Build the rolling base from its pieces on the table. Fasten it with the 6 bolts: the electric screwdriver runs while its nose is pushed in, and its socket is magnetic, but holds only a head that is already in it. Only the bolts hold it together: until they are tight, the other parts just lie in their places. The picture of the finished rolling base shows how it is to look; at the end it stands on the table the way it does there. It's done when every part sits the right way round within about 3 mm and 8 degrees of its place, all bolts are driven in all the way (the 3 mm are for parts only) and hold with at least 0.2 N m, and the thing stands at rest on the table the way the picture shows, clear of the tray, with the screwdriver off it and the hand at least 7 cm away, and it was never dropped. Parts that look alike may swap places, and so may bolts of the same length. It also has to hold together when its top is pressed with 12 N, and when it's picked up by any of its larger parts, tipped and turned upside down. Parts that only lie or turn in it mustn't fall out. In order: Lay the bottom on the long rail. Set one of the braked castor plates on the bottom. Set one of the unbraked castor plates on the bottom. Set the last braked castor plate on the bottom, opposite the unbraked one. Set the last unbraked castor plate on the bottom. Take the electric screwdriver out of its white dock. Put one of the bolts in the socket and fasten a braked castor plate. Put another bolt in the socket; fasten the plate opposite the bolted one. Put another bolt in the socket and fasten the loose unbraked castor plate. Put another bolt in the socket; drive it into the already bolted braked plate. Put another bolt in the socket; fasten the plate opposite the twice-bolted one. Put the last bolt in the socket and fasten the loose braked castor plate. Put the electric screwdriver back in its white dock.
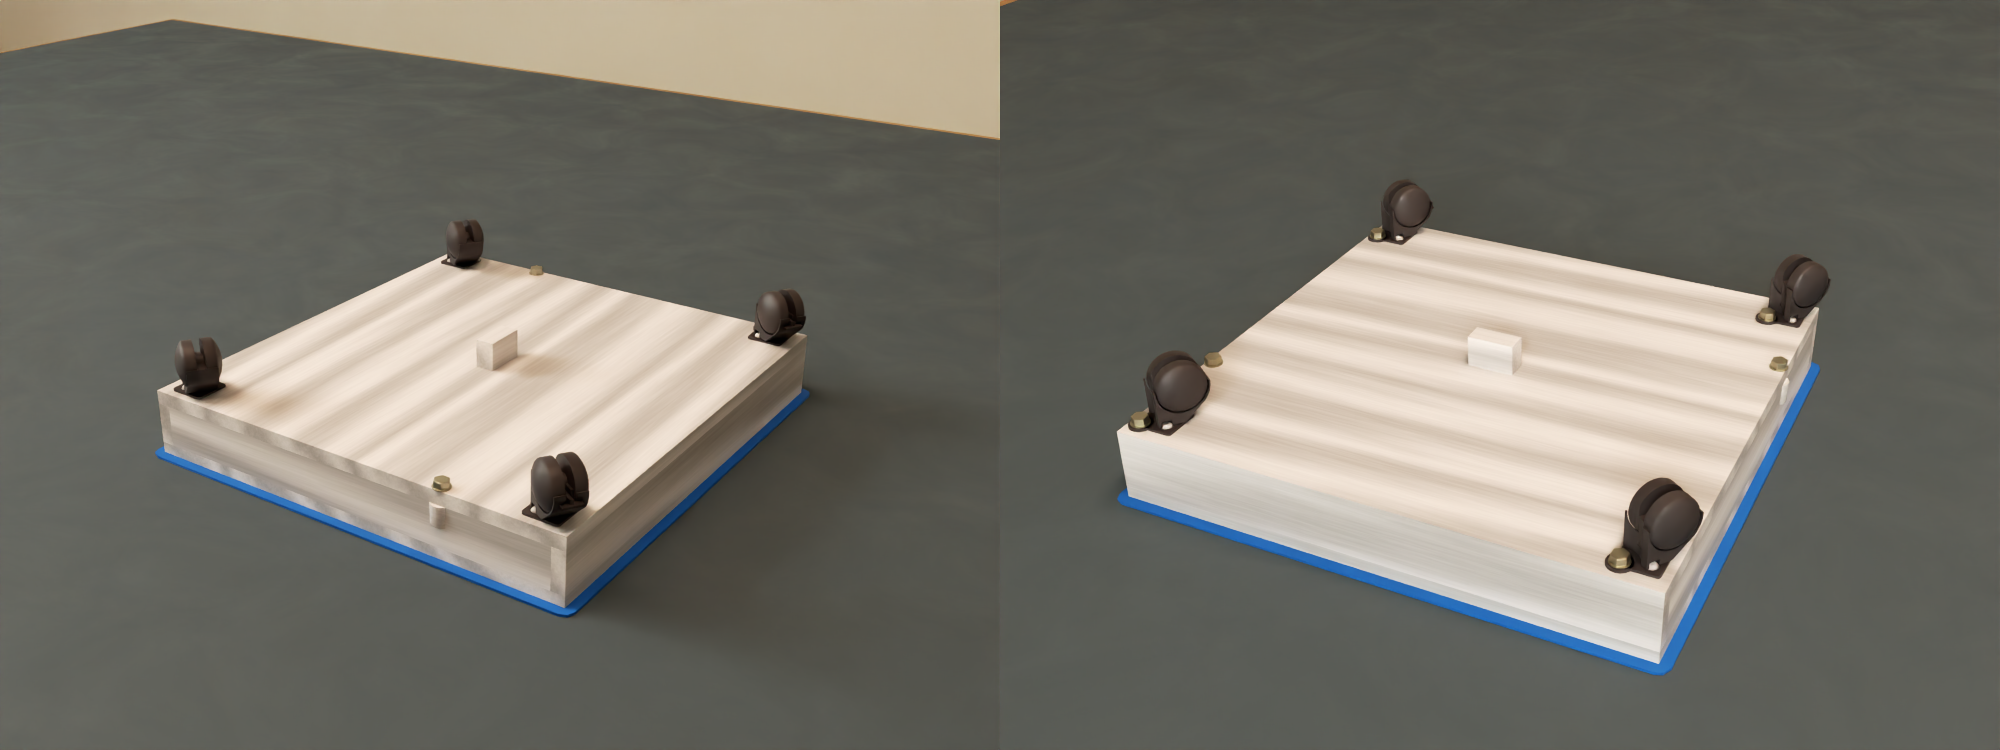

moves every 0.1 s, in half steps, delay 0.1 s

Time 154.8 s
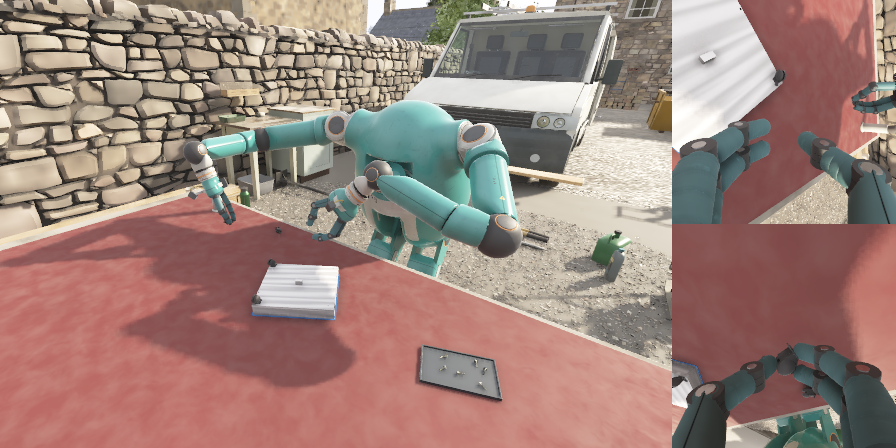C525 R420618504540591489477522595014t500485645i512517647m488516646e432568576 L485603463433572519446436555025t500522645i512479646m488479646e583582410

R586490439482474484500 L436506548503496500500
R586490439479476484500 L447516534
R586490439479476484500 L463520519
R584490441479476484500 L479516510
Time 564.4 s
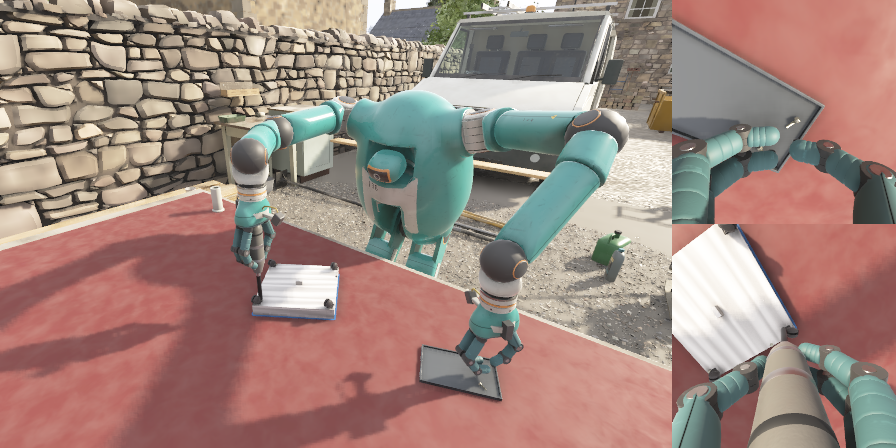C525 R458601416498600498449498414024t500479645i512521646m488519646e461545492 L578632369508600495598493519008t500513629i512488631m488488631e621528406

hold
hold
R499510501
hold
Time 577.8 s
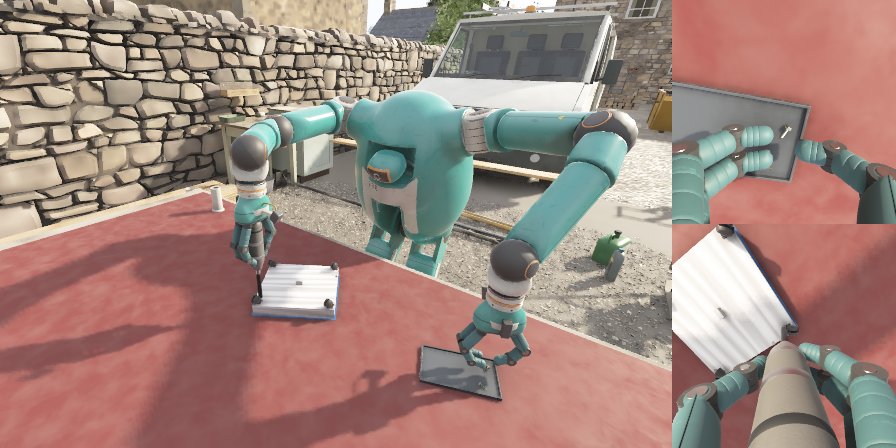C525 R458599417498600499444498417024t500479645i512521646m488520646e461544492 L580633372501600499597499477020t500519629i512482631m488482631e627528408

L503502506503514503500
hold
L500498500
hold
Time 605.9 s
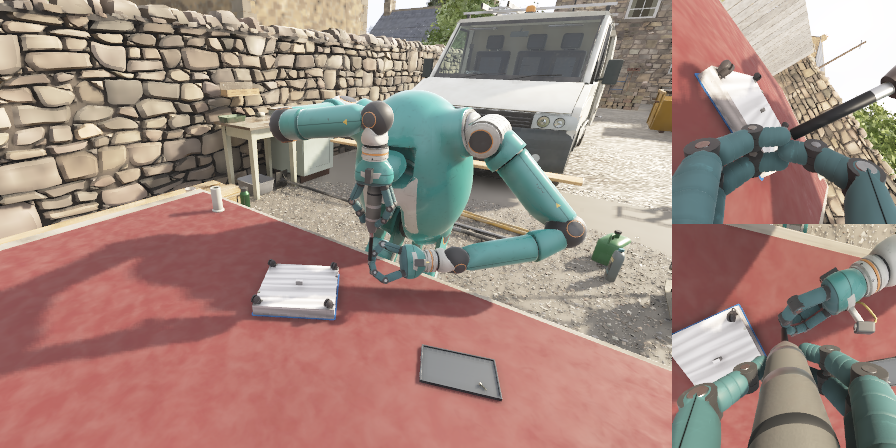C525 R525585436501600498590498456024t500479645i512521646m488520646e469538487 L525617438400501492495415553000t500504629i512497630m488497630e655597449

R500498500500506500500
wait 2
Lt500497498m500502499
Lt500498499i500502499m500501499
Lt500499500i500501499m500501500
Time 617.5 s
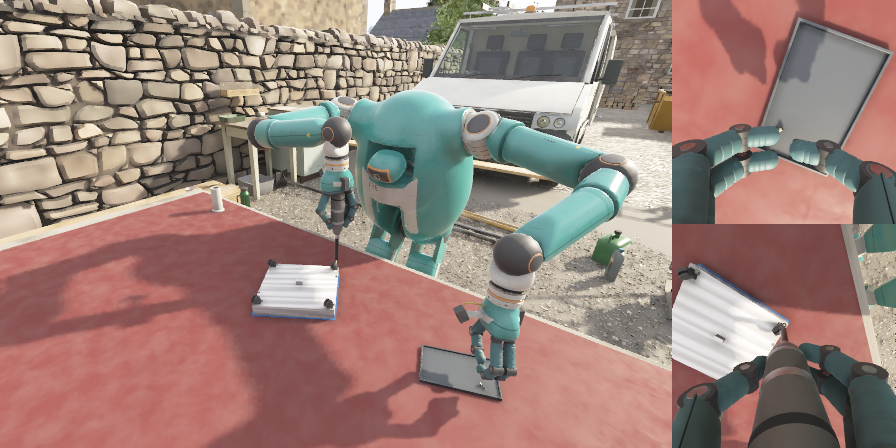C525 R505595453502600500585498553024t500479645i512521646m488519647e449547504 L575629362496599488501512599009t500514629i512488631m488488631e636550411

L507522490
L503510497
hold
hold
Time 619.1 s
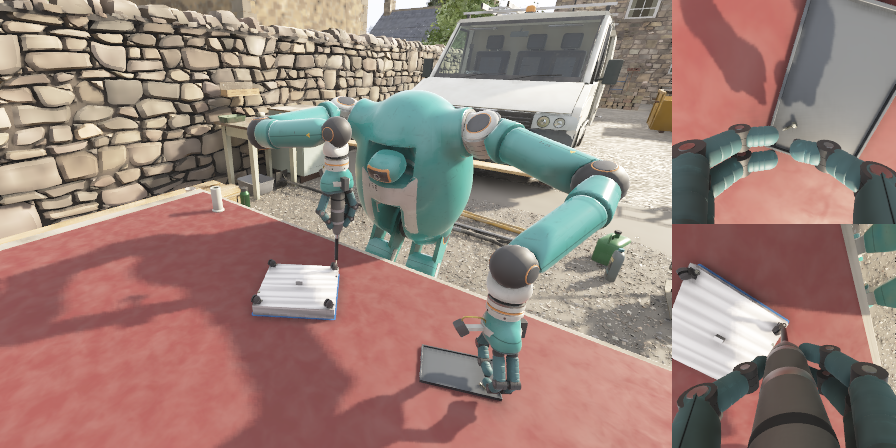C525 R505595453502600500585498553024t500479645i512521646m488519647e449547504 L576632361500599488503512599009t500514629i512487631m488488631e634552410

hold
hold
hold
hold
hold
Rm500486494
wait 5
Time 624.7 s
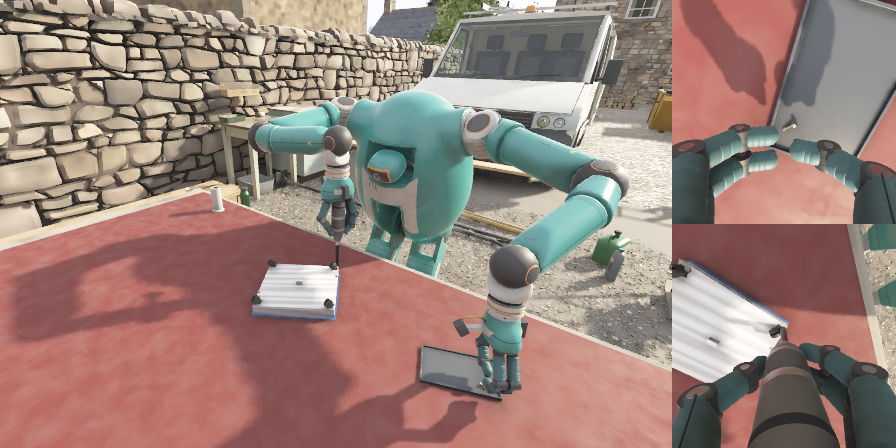C525 R505600454502600500585498553024t500479645i512521646m488519646e449550504 L576632361500599488503512599009t500514629i512487631m488488631e634552410

hold
hold
hold
Re511548500
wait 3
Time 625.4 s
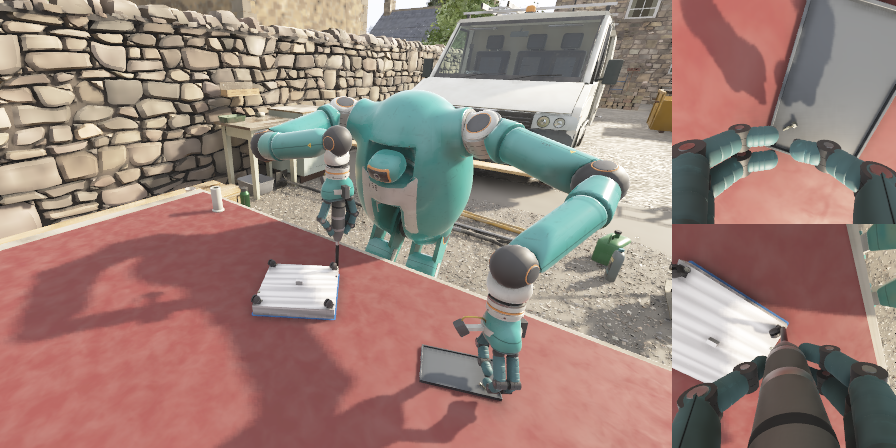C525 R505600454502600500585498553024t500479645i512521646m488519646e451556504 L576632361500599488503512599009t500514629i512487631m488488631e634552410

hold
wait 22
R500504500
R499506499
R500506500
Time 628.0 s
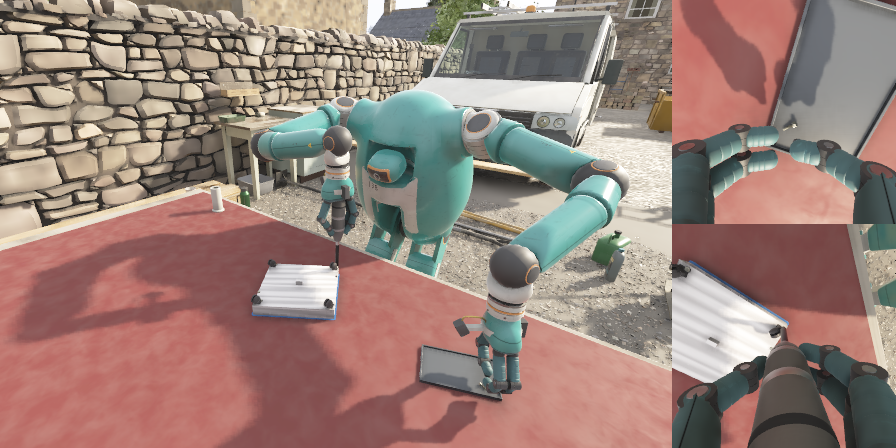C525 R505600453502600500585498553024t500479645i512521646m488519646e451556504 L576632361500599488503512599009t500514629i512487631m488488631e634552410

R500506500
R500506500
R501506501
R501508501
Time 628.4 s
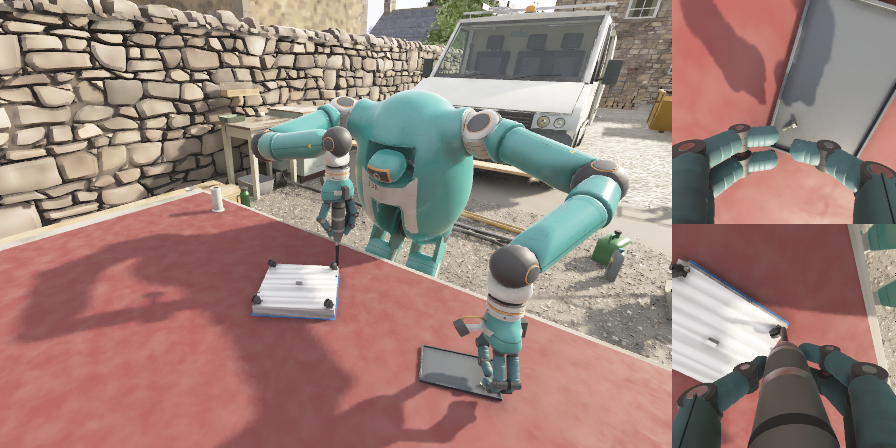C525 R505601454502600500585498553024t500479645i512521646m488519646e451557504 L576632361500599488503512599009t500514629i512487631m488488631e634552410

R500506500
R500506500
R500506500
R500508500
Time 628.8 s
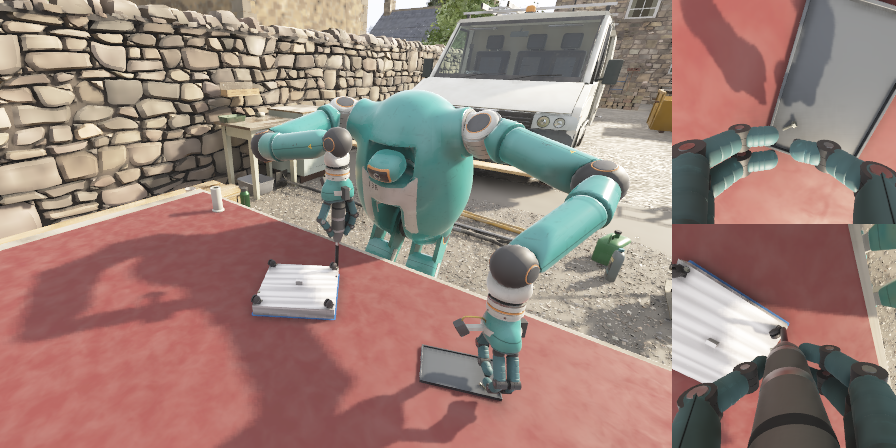C525 R505601454502600500585498553024t500479645i512521646m488519646e451557504 L576632361500599488503512599009t500514629i512487631m488488631e634552410

hold
hold
hold
R501508501
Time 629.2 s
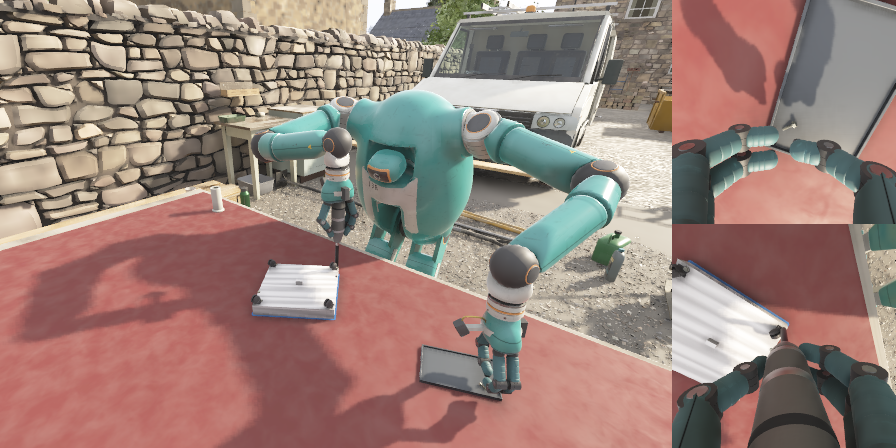C525 R505601454502600500585498553024t500479645i512521646m488519646e451557504 L576632361500599488503512599009t500514629i512487631m488488631e634552410

hold
R500506500
R500506500
R500508500
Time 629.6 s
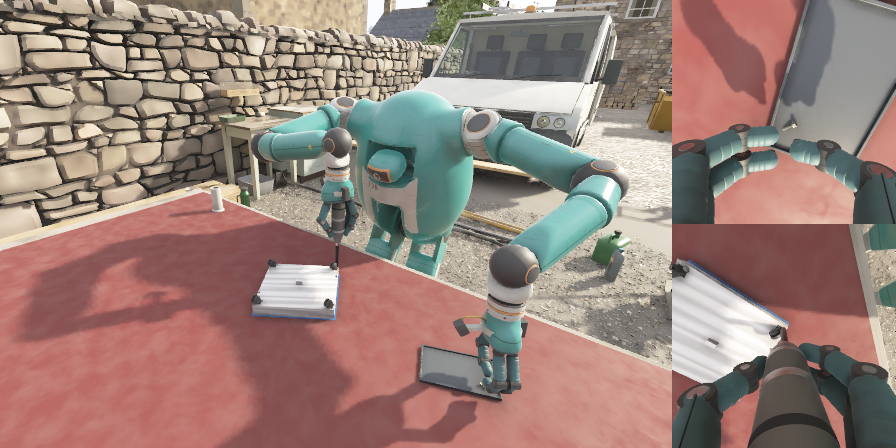C525 R505601454502600500585498553024t500479645i512521646m488519646e451557504 L576632361500599488503512599009t500514629i512487631m488488631e634552410

hold
hold
hold
hold
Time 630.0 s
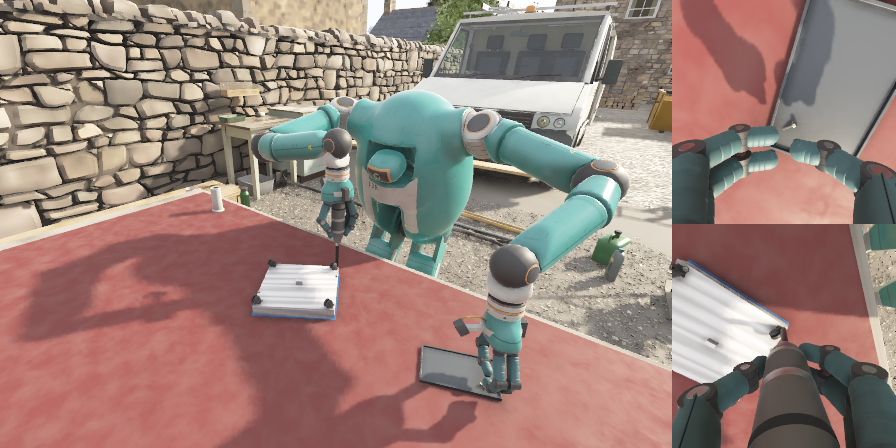C525 R505602454502600500584498553024t500479645i512521646m488519646e451557504 L576632361500599488503512599009t500514629i512487631m488488631e634552410

R500508500
hold
hold
hold
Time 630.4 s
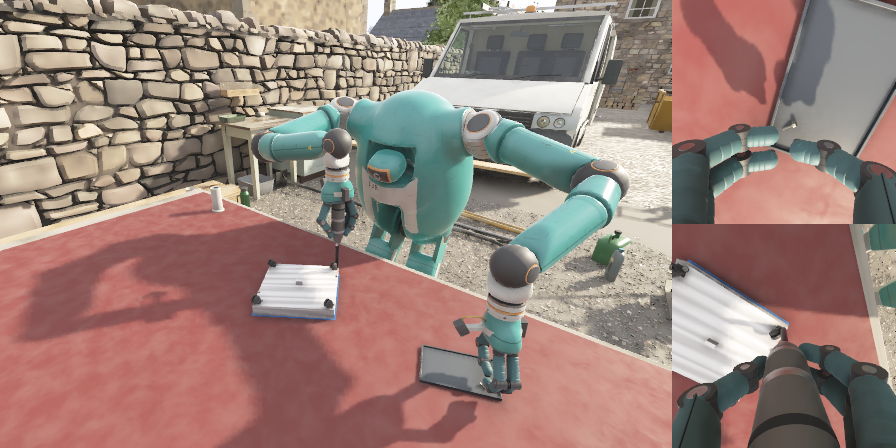C525 R505602454502600500584498553024t500479645i512521646m488519646e451557504 L576632361500599488503512599009t500514629i512487631m488488631e634552410

R500508500
hold
hold
hold
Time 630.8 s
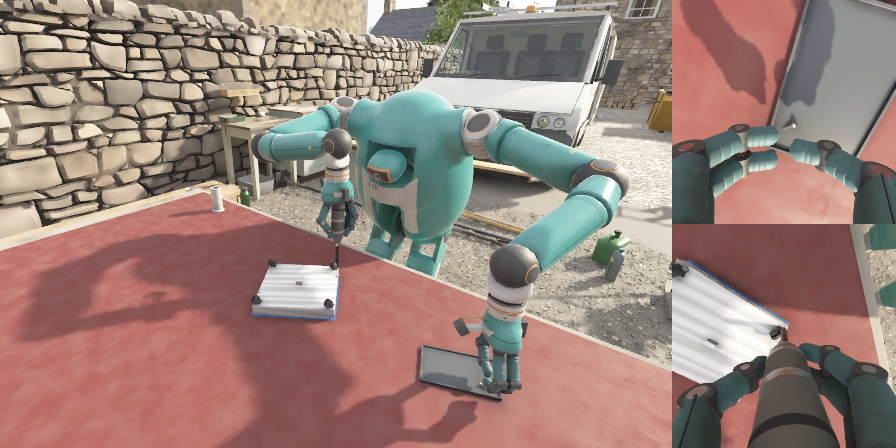C525 R505602453502600500584498553024t500479645i512521646m488519646e451557504 L576632361500599488503512599009t500514629i512487631m488488631e634552410

R500508500
hold
hold
hold
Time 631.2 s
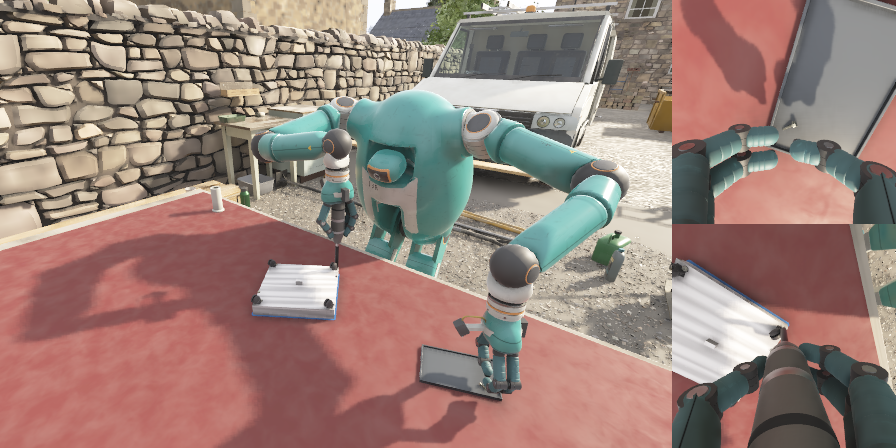C525 R505602453502600500584498553024t500479645i512521646m488519646e451557504 L576632361500599488503512599009t500514629i512487631m488488631e634552410

R501508501
hold
R500508500
R500508500
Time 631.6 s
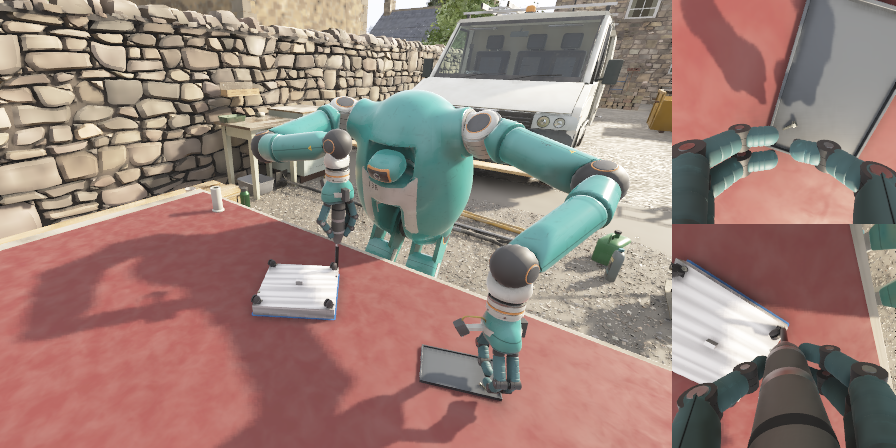C525 R505602454502600500584498553024t500479645i512521646m488519646e451557504 L576632361500599488503512599009t500514629i512487631m488488631e634552410

hold
hold
R500508500
hold
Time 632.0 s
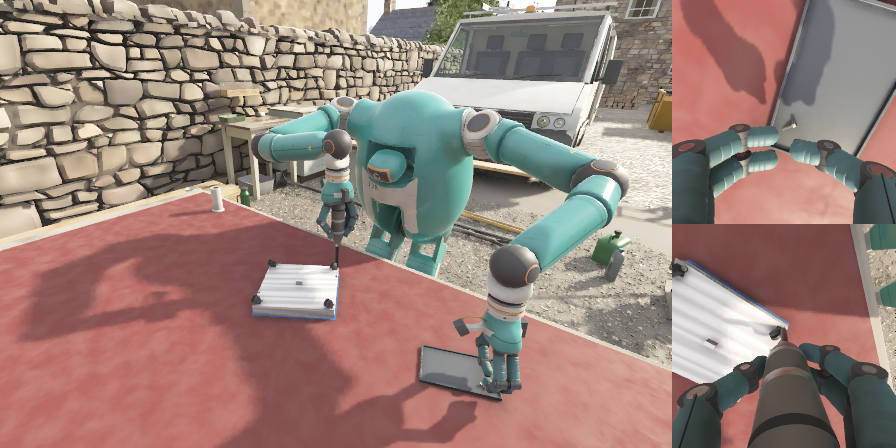C525 R505602453502600500584498553024t500479645i512521646m488519646e451557504 L576632361500599488503512599009t500514629i512487631m488488631e634552410

hold
R500508500
hold
hold
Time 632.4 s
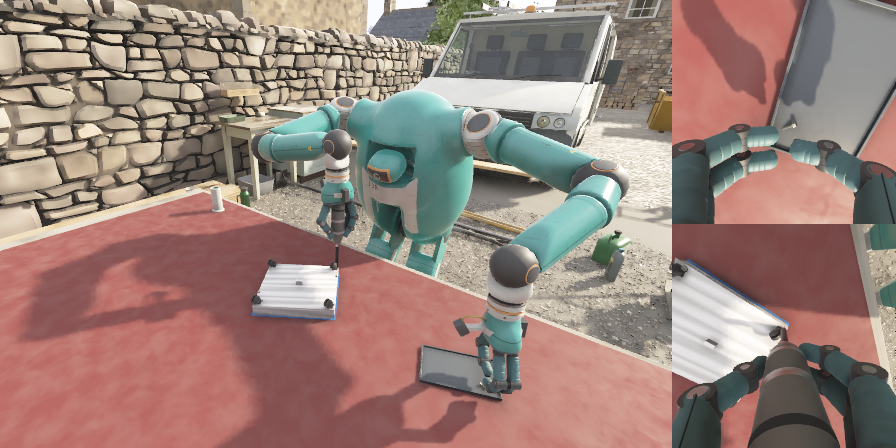C525 R505602453502600500584498553024t500479645i512521646m488519646e451557504 L576632361500599488503512599009t500514629i512487631m488488631e634552410

R500508500
hold
hold
hold
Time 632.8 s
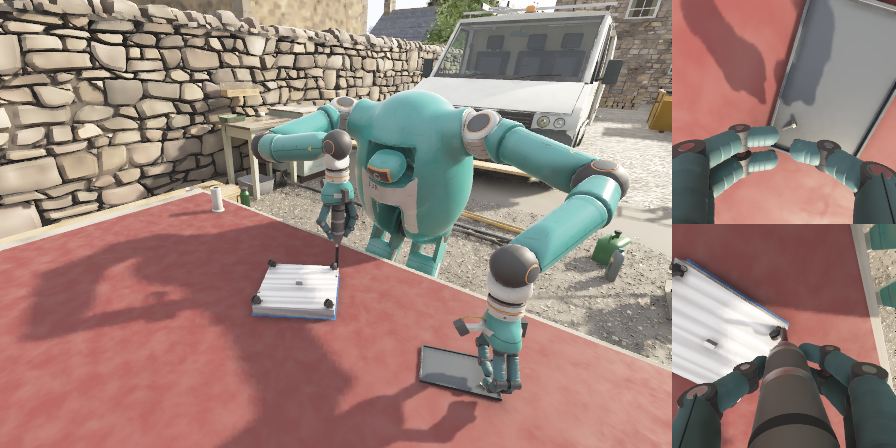C525 R505602454502600500584498554024t500479645i512521646m488519646e451557504 L576632361500599488503512599009t500514629i512487631m488488631e634552410

R500508500
Rm500486495
hold
hold
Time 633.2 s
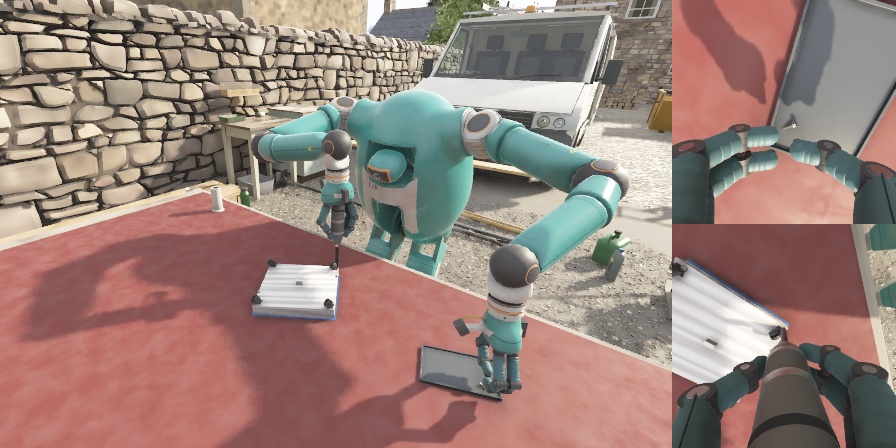C525 R505602453502600500584498554024t500479645i512521646m488519646e451558504 L576632361500599488503512599009t500514629i512487631m488488631e634552410

hold
hold
hold
Re506526503
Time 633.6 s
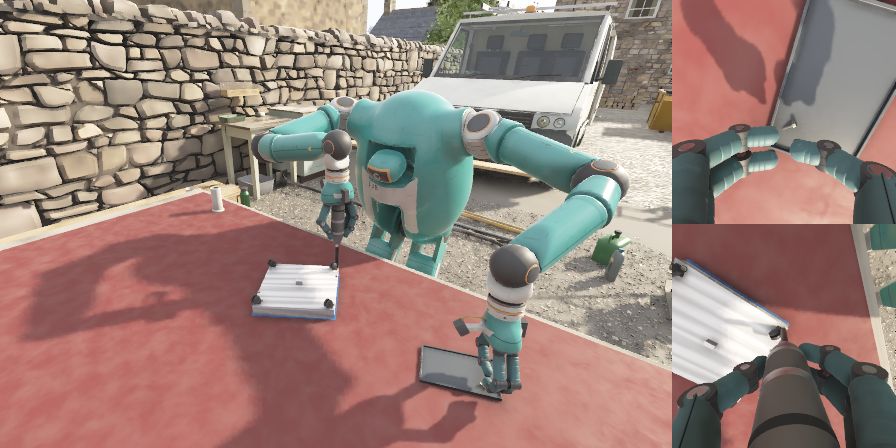C525 R505602453502600500584498553024t500479645i512521646m488519646e451558504 L576632361500599488503512599009t500514629i512487631m488488631e634552410

hold
hold
R501506501500504500500
R501504501500508500500e496490501
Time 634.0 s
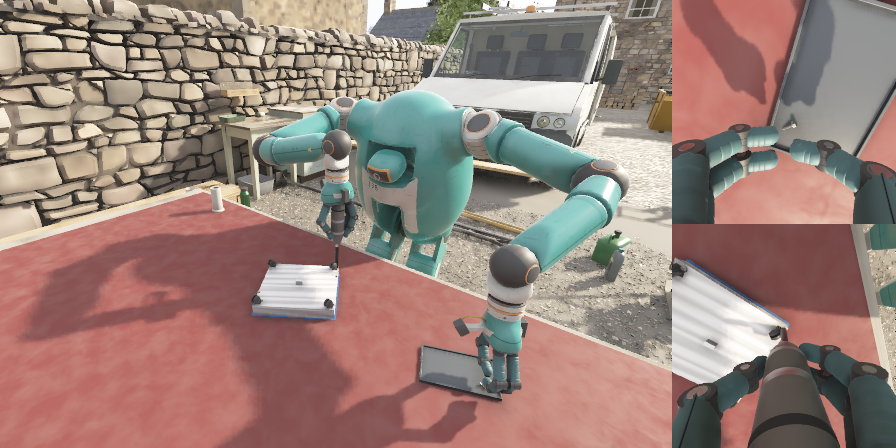C525 R505602454502600500585498552024t500479645i512521646m488519646e452560504 L576632361499599488503512599009t500514629i512487631m488488631e634552410

R500500500500512500500e494482500
R500498500500512500500t500522490e494482500
R500498500500504500500
R500498500500496500500
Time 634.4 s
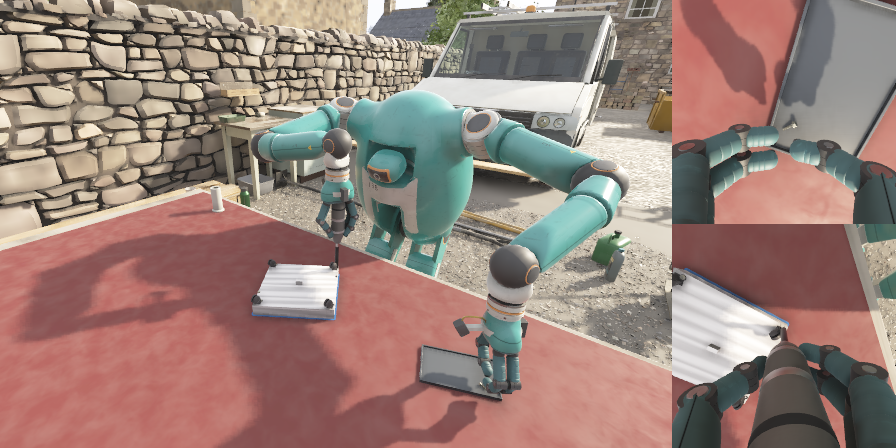C525 R505601454502600500588498548024t500479645i512521646m488519646e451557504 L576632361500599488503512599009t500514629i512487631m488488631e634552410

R500496500500494500500e497488500
R500492500e494480500
R500490500e494478500
R500488500e496478499
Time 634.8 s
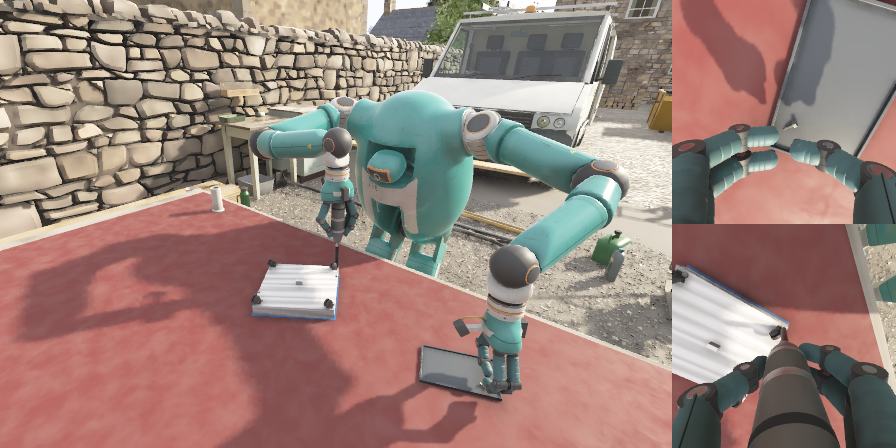C525 R505601454502600500587498549024t500479645i512521646m488519646e450554504 L576632361500599488503512599009t500514629i512487631m488488631e634552410

R501490499 Le499492499
R500490500
hold
R500496500
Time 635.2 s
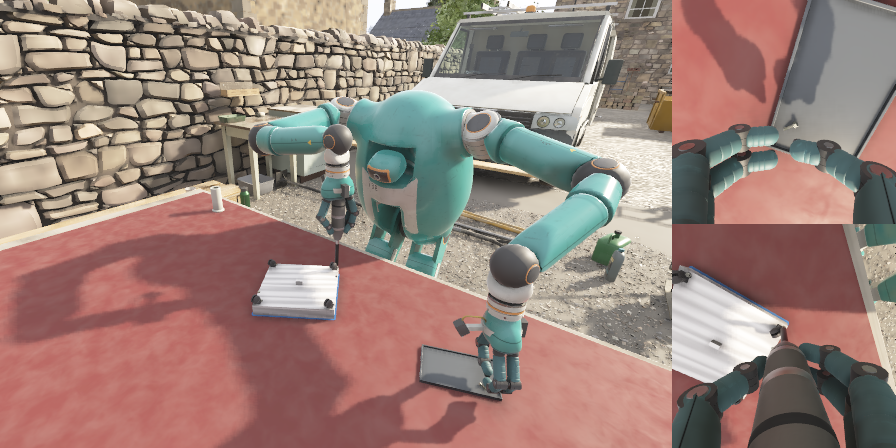C525 R505599453502600500587498549024t500479645i512521646m488519646e450551504 L576632361499599488503512599009t500514629i512487631m488488631e634551410

hold
hold
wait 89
L494500503503506500500t500503500i500497500m500497500
L486500505510520499500
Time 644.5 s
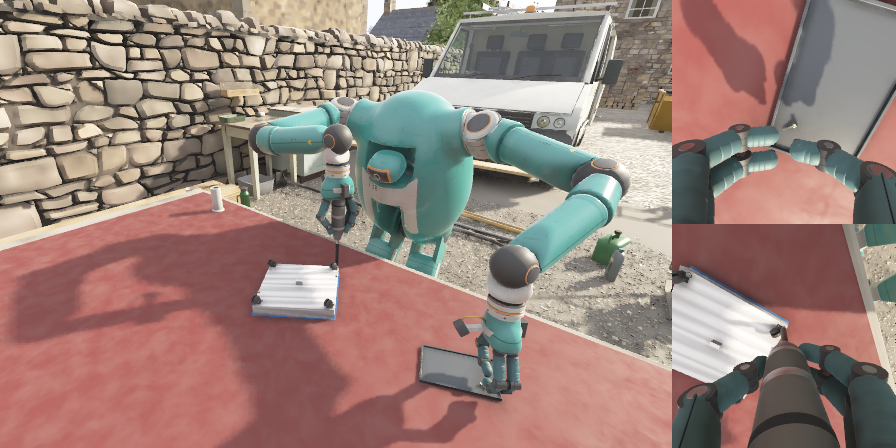C525 R505599453502600500587498549024t500479645i512521646m488519646e450552504 L576632361500599488504512599009t500514629i512487631m488488631e633551410

L479502507514530497500t500506500i500494500m500494500
L477502508516532496500
L481502510514526497500
L490500504
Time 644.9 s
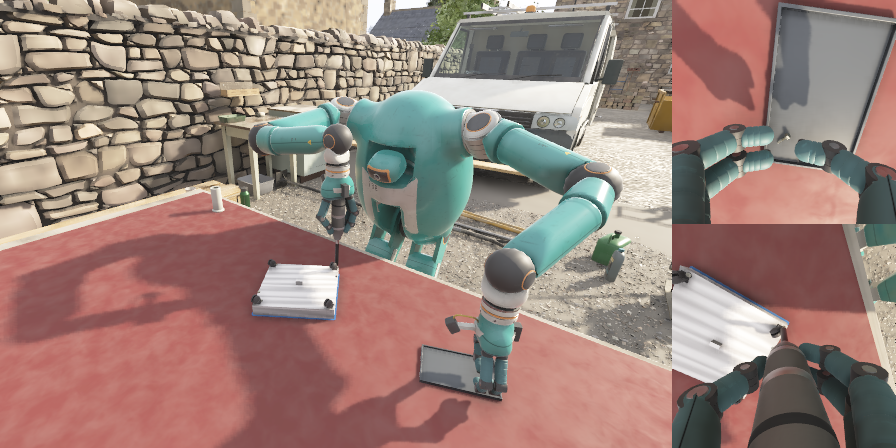C525 R505599453502600500587498549024t500479645i512521646m488519646e450552504 L572633363500600498525502597020t500519629i512482631m488482631e627554408

L499500501500504500500
hold
L500500500500500500500
hold
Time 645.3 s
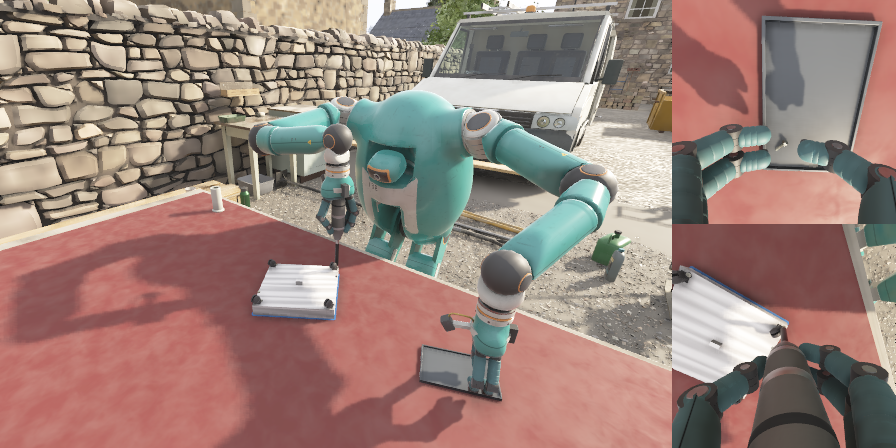C525 R505599453502600500587498549024t500479645i512521646m488519646e450551504 L571633363500600500528500596022t500520629i512481631m488481631e627554408

hold
L500502500
L501510501
L501516501
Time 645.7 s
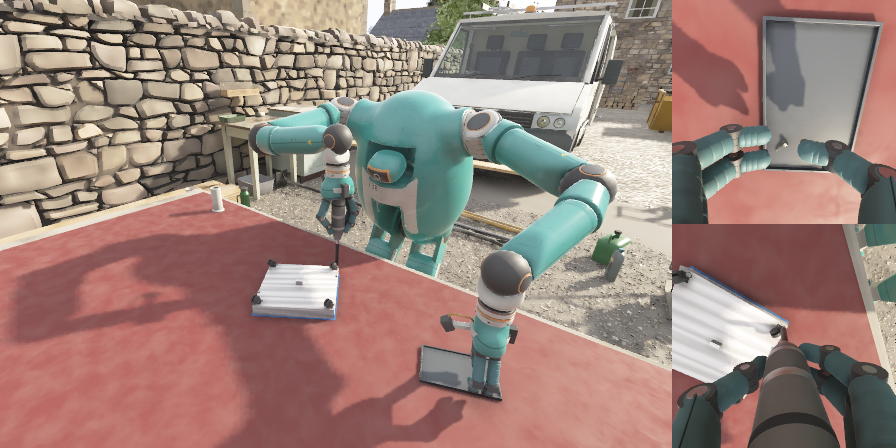C525 R505599453502600500587498549024t500479645i512521646m488519646e450551504 L571634363500600500528500596022t500520629i512481631m488481631e627554408

L500518500
L500514500
L500508500
L500504500
